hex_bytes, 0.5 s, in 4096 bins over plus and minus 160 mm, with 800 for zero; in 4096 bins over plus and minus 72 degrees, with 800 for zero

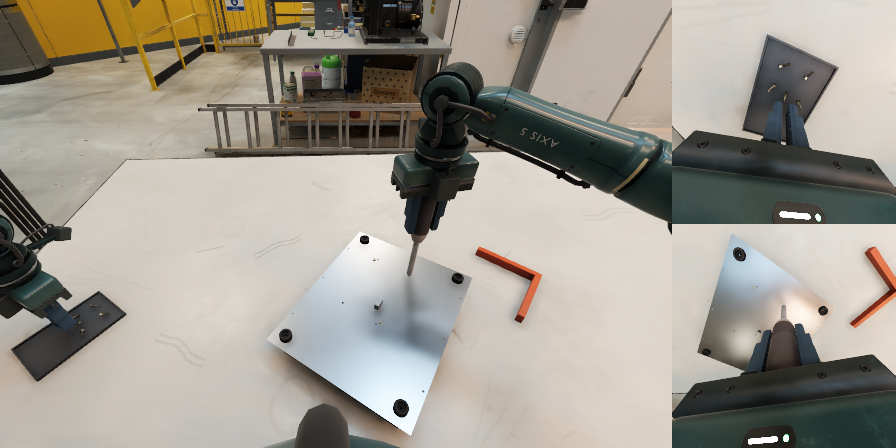R 142 335 393, 0 100 0, 98 0 22, 30. L -478 482 304, 0 100 0, 91 0 -41, 8. Base. Camera 518, 0 65 76, 100 0 0

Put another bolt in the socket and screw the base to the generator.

8017F781F800800800FCD8167FE8F7800800800EB9800800800
